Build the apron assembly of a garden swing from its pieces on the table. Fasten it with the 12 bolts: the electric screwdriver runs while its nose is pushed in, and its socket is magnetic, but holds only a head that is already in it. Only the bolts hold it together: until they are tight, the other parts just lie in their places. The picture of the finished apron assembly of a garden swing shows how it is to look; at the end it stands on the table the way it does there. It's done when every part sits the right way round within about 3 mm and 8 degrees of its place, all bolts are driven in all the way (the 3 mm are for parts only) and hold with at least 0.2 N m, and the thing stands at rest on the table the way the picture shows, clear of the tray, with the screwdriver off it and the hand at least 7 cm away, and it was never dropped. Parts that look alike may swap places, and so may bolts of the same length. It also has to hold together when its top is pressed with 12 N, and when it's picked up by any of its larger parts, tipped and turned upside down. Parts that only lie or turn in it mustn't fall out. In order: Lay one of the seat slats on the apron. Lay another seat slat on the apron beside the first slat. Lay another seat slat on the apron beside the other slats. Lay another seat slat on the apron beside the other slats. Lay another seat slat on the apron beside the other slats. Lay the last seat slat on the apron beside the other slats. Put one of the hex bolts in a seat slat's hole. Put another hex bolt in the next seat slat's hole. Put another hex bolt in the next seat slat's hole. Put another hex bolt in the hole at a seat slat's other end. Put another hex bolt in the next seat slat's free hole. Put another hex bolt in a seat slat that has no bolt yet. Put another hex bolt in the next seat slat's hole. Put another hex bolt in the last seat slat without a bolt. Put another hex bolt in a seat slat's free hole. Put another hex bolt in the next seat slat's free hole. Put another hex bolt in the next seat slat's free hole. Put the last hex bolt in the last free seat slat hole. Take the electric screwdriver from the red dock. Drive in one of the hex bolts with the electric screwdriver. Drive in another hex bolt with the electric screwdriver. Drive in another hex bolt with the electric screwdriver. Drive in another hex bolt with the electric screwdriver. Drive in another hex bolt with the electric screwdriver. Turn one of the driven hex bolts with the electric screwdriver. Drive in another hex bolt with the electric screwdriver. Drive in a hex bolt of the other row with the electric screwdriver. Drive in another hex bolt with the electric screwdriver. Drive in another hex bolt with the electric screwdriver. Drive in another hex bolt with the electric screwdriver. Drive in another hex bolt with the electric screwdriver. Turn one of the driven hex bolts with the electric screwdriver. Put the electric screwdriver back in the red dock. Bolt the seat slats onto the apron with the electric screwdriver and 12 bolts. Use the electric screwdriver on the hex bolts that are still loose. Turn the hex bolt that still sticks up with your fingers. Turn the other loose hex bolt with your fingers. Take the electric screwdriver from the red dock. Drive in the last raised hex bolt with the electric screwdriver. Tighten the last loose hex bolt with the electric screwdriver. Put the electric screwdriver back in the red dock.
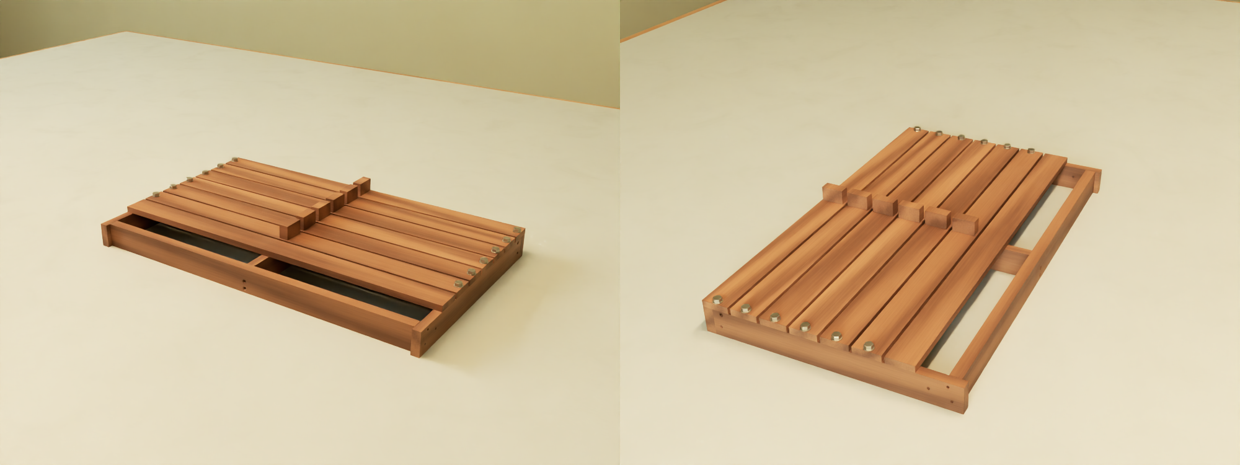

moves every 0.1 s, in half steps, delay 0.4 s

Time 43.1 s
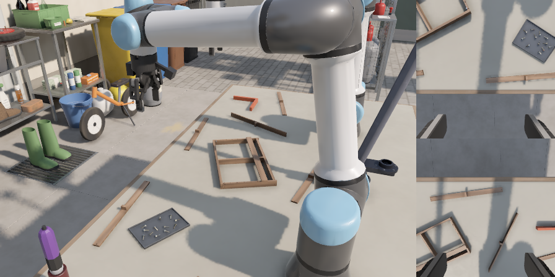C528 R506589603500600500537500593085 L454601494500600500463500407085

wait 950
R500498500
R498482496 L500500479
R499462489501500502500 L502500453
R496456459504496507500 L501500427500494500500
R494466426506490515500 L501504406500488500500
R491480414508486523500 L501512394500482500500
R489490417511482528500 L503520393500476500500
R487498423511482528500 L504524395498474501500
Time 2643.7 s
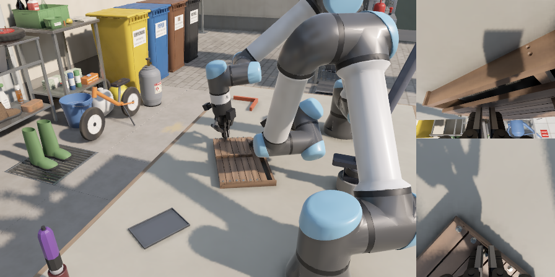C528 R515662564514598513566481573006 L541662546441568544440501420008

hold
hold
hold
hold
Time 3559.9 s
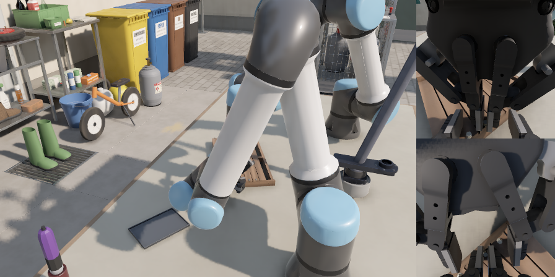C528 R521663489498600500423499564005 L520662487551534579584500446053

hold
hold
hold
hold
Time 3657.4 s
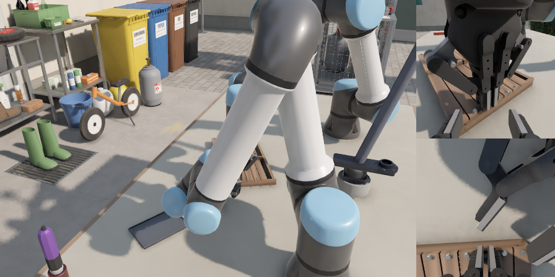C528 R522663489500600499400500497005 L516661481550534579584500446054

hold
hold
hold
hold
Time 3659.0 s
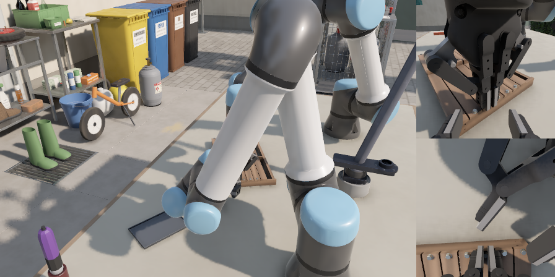C528 R522663489500600499400500497011 L516661481550534579584500446054

R500498500
R500494500500500500506
R500490500
R500488500
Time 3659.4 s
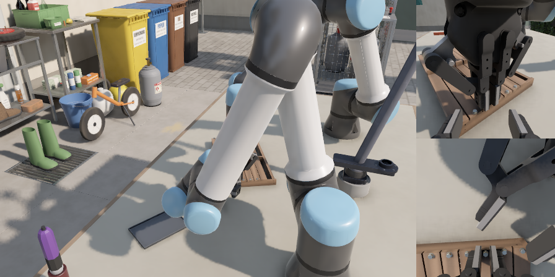C528 R522663489500600499400500497010 L516661481550534579584500446054

R500488500
R500488500
hold
hold
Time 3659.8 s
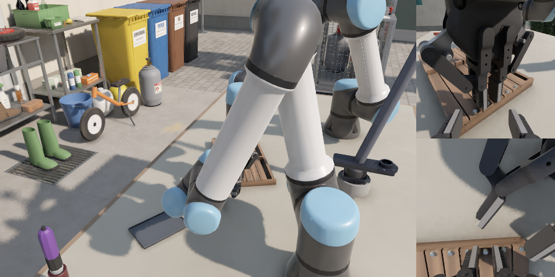C528 R522661489500600499400500497016 L516661481550534579584500446054

hold
hold
hold
hold
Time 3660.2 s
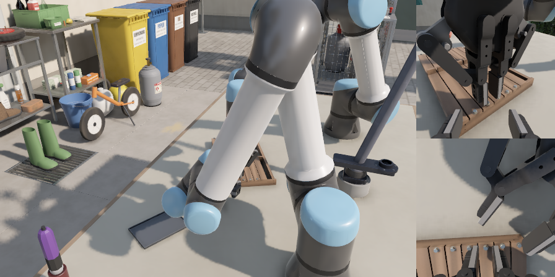C528 R522659489500600499400500497016 L516661481550534579584500446054

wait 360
L497500495
L491498487
R500496500 L485492476
R500494500 L481484469
R500490500 L479476466
R500488500 L477468462
R500482500 L477462467
R501480502 L481458469
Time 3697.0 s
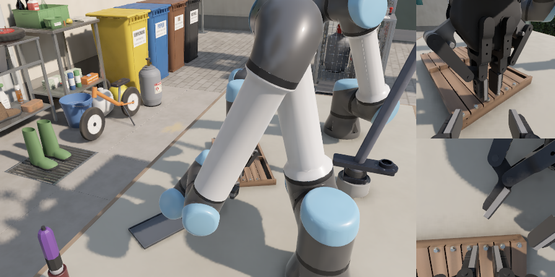C528 R522659489500600499400500497016 L513660477550534580585500447054

R500478500 L485460476
R500480500 L488464482
R500488500 L492476490
R500496500 L498490496
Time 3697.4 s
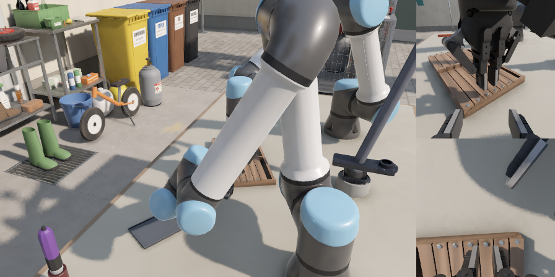C528 R522656489500600499400500497016 L508653470550534580585500447054

hold
hold
hold
hold
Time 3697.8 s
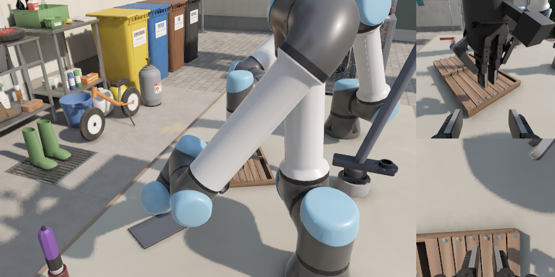C528 R522652489500600499400500497016 L506646466550534580585500447054

hold
hold
hold
hold
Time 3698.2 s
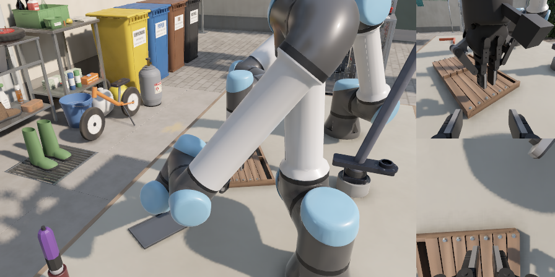C528 R522652489500600499400500497016 L506646466550534580584500446054

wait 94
R500488500498502501500 L497486499
R498466501498506501500 L493462495498500501500
R502456504494514501500 L478444480495504503500
R510466510488524500500 L461434458489510506500
R515482515487530501500 L446436443483516511500
R519492517487534501500 L438446436477520517500
R520496519486534503500 L433458436476520518500
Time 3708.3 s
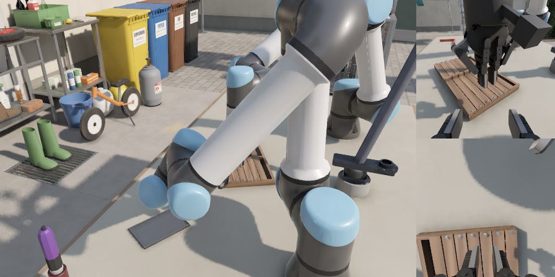C528 R522646490499600497400499503016 L504639465551536578584500446054

R519500522486534503500 L426462436476522518500
R518500520487532505494 L423466435477524520496
R517500518487532505500 L422468433478522521500
R519500517488534507500 L424472432478522523500
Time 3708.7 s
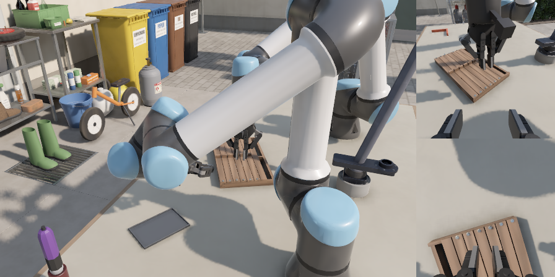C528 R526644493496599487404500527016 L491627451554553565577501436054

R520502519488534507500 L423474430477522524500
R518502520488532507500 L424476432479522525500
R516502521489532508500 L422474429480522527500
R516502521490532510500 L424476428480522527500
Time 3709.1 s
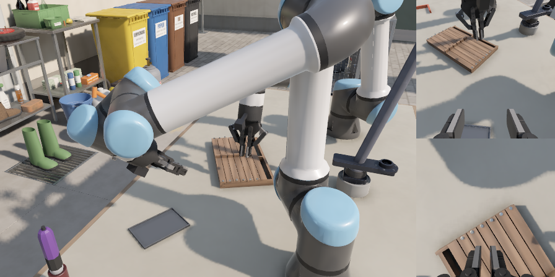C528 R530644497487597479414500551010 L474620437553571546565501424050

R518502520490534510500 L422474429481522528500
R518502520492534511500 L419474428483522527500
R518506520492534511500 L418478426483522527500
R518506520492532511500 L419480428484522529500
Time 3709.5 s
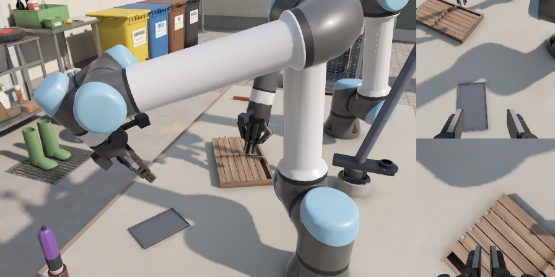C528 R533644502476594475429500570010 L458614422543586527553501415050

R518506520493532513500 L420476430485522531500
R517506518493534513500 L420478430488520532500
R517510518495534512500 L417486427490520531500
R514516517498534513500 L418498429490518528500
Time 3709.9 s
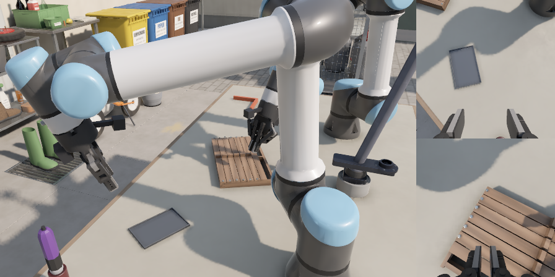C528 R537645506462590477449500586010 L441609406527596511538500408050

R512524514499532514500 L427510433494514522500
R508532510498526513500 L446524447496508514500
R505540504499516507500 L473542471498504508500
R501534502 L491540491
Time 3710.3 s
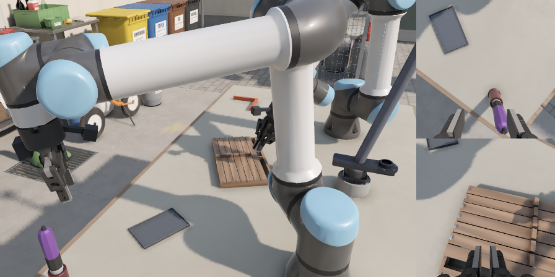C528 R541647510449585485473500596010 L423605391507600502524500403050

hold
R500504500 L499504498
hold
hold
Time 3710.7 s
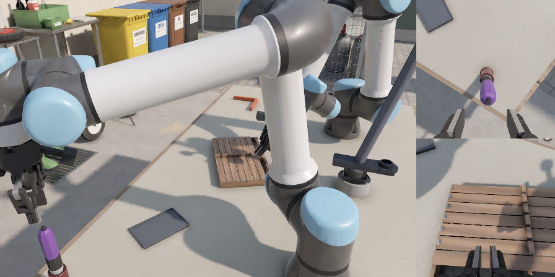C528 R542654512442581492485499599010 L416612384501600501520500402050

hold
hold
hold
hold
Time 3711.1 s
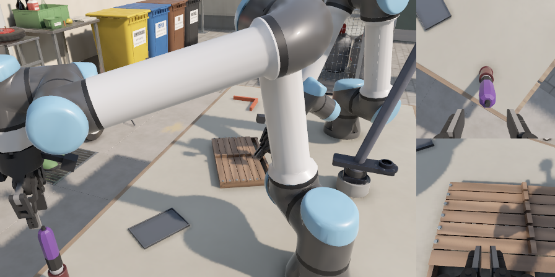C528 R542655512442581492485499599010 L416612384500600500520500402050

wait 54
L500504500
L502520499
L502536499
L502542499500498500500
L502538499
L502538499
L502536499
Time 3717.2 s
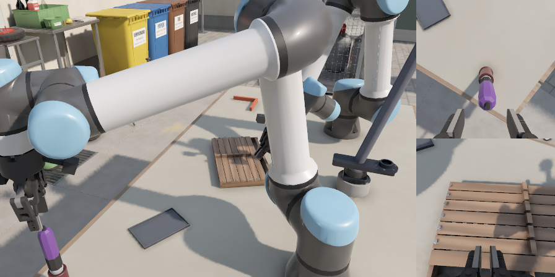C528 R542655512442581492485499599010 L416616384500600500520500402050

L502532499
L502528499500498500500
L502526499
L502522499
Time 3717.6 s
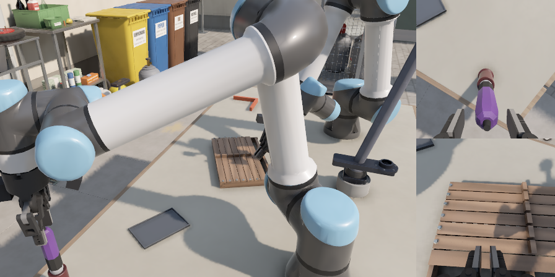C528 R542655512442581492485499599010 L417625384500600500521500402050

L499516498
L500512500498500501460
L500508500500500500460
L500502500500500500460
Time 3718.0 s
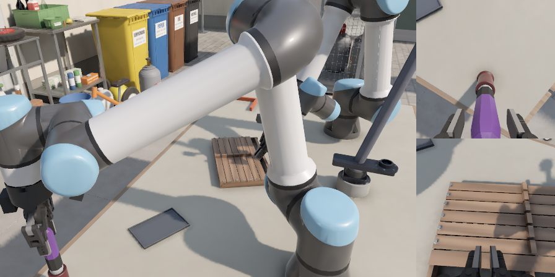C528 R542655512442581492485499599010 L417630383500600500522500402050

L500502500500500500490
L500502500500500500490
L500502500500500500490
hold
